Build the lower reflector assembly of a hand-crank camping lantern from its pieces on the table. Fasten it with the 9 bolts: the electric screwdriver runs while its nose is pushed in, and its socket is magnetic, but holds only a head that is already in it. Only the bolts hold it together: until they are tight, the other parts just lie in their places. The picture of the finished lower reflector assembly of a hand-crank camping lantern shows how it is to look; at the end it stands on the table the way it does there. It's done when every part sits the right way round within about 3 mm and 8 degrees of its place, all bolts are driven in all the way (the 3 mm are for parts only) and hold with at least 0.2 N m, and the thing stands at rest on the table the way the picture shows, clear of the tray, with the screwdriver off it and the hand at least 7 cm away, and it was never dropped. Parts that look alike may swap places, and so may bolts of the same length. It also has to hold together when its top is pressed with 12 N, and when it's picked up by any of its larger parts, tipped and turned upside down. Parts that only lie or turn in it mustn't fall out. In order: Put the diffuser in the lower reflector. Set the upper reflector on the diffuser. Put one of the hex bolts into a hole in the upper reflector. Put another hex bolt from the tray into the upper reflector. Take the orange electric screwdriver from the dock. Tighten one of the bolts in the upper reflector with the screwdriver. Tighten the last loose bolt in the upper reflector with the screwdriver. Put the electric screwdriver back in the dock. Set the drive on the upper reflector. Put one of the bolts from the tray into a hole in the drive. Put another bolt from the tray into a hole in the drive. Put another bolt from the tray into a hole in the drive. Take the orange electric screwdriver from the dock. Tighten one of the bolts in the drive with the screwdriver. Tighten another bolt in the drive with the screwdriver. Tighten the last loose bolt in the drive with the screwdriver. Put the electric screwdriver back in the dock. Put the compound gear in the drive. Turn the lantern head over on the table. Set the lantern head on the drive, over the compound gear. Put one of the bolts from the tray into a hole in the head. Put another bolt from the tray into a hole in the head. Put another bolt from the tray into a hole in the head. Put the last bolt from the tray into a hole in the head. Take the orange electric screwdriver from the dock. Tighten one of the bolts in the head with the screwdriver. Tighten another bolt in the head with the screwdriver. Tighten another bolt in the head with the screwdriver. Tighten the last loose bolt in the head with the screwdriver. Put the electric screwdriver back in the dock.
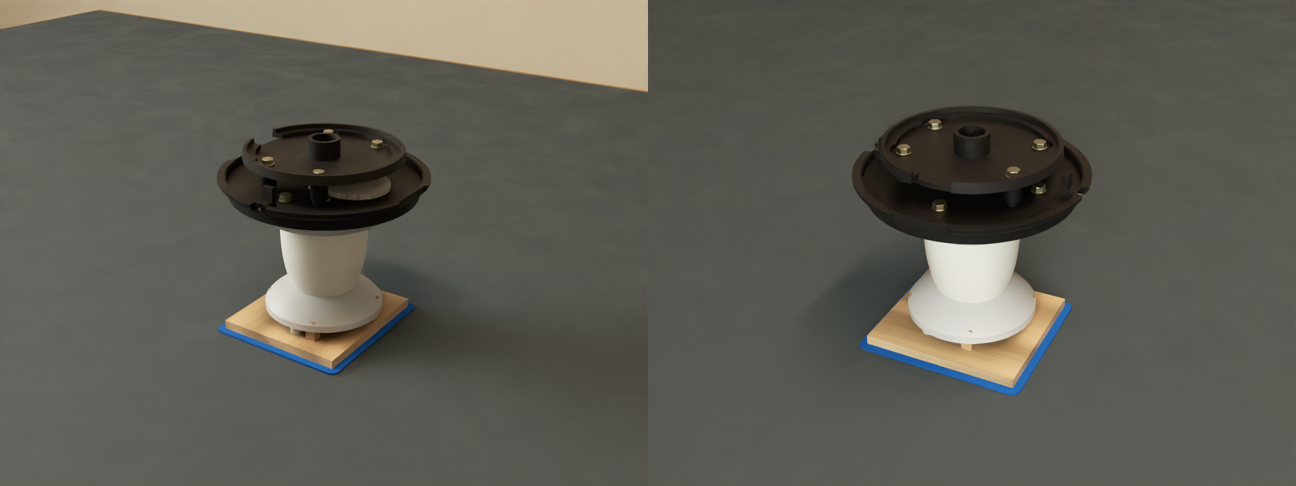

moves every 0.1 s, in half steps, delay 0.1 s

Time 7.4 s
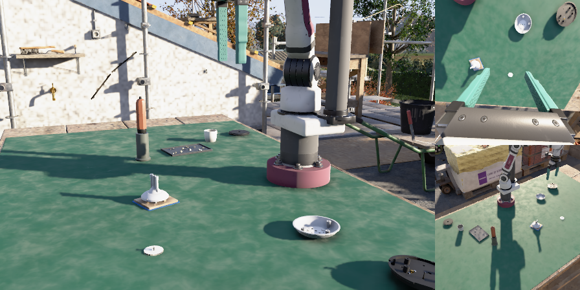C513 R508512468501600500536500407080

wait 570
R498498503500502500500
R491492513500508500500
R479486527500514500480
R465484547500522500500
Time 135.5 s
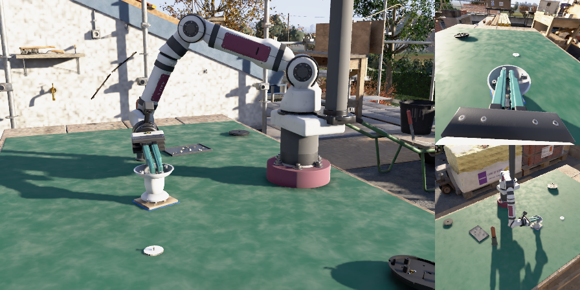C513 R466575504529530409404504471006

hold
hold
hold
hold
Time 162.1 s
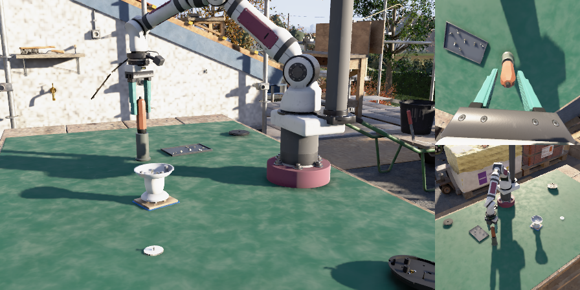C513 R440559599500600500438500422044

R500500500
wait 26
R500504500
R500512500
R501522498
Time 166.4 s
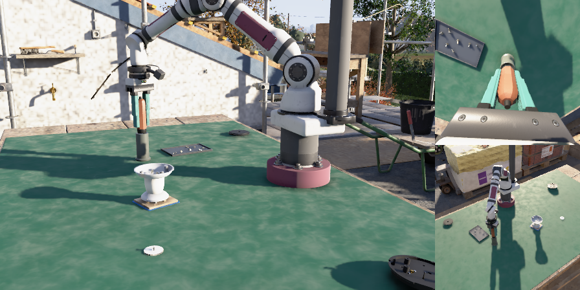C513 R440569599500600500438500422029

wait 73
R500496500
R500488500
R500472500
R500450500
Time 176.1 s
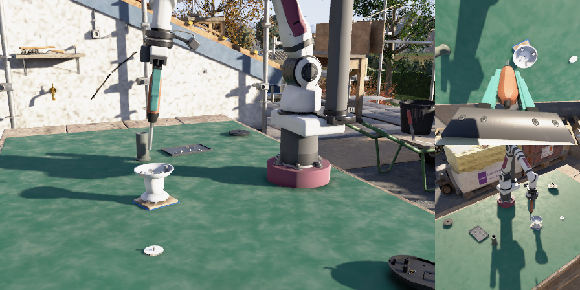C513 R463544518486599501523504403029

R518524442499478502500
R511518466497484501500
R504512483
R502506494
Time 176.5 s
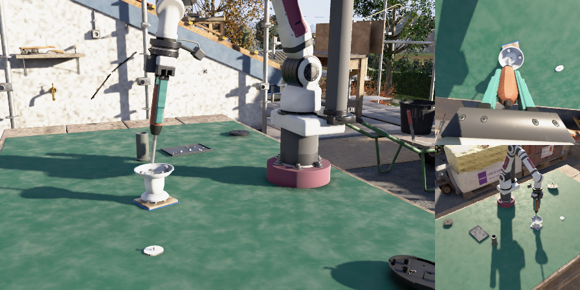C513 R466548509486599498534504406029

hold
hold
R500498500
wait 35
R498500499
R496502499501500496500
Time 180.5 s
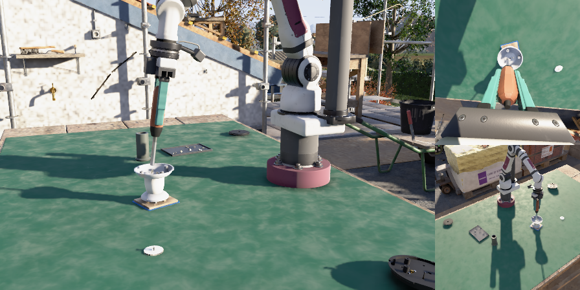C513 R466549509486599498534503406029

R494502498501500491500
R493502500501500491500
R493504500502498494500
R493504500502498494500
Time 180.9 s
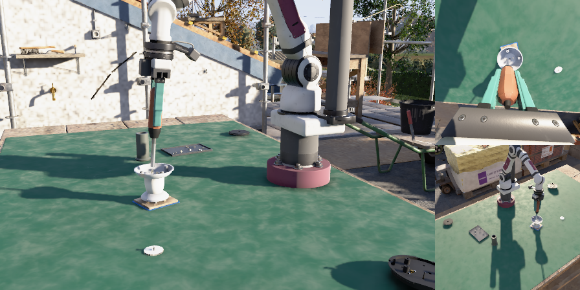C513 R464550509492600499535502406029

R494502498501500491500
R491502499501500491500
R491502499503500492500
R491502499502500494500
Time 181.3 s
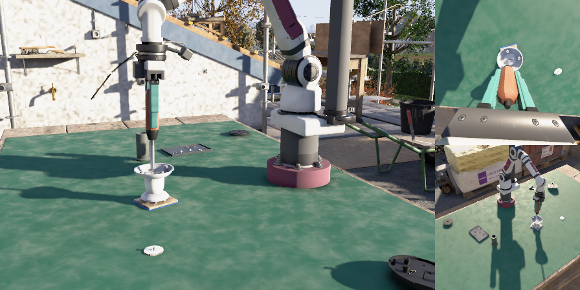C513 R463550509498600501535501406029

R494504498501500496500
hold
R500502500
R500502500
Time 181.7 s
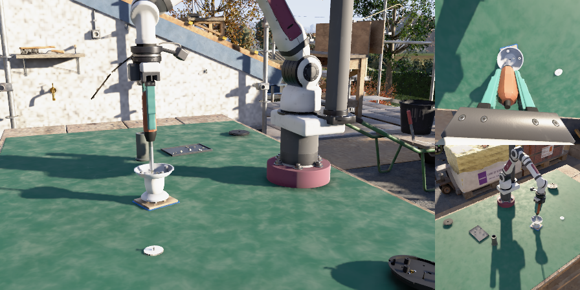C513 R462551509500600501535501406029

R500502500501500498500
hold
hold
R499498502498500499500
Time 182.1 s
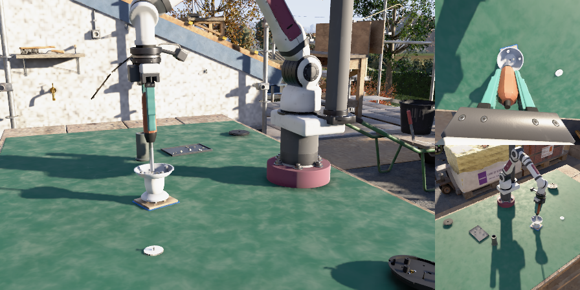C513 R462552509501600502535501406029

R496498502498502499500
R496498502498502499500
R497500501498502499500
R497500501
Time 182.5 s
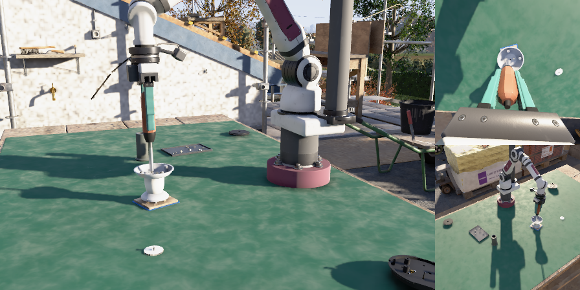C513 R461552509502600500534499406029

R497498501498502499500
R499500502
hold
hold
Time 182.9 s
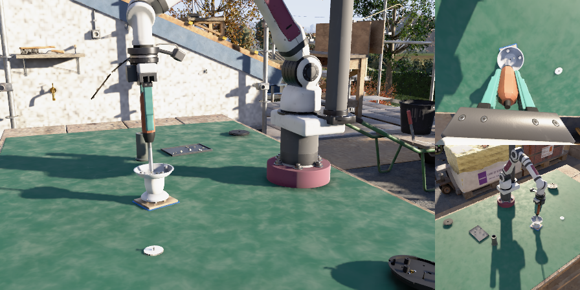C513 R461552509502600499533498406029

hold
hold
hold
hold
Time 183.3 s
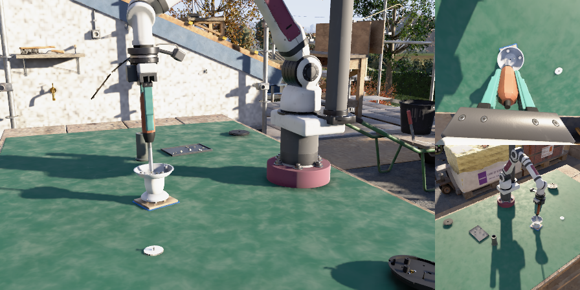C513 R461552509502600499533498406029

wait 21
R500500500499500502500
R502500501
R503498502498500503500
R503500502499500504500
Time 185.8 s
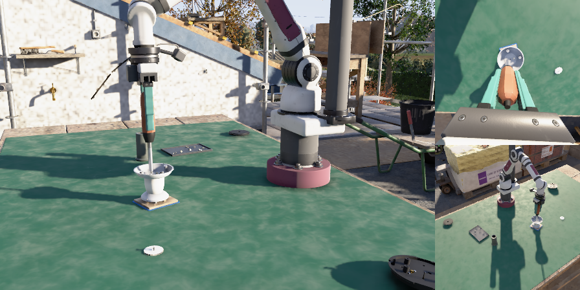C513 R461552509501600498533498406029

hold
R502500501499500502500
R502498501499500502500
hold
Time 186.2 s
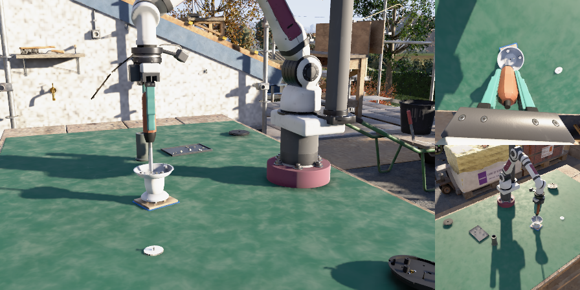C513 R462552510499600497533498406029

hold
hold
hold
hold
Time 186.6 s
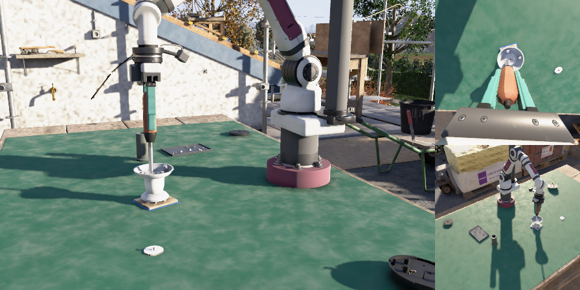C513 R462552510499600498533498406029

hold
hold
hold
hold
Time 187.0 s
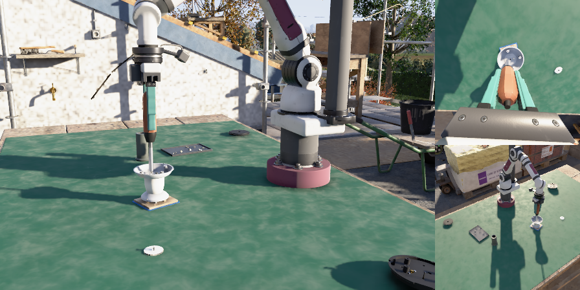C513 R462552510499600498533498406029

hold
hold
hold
hold
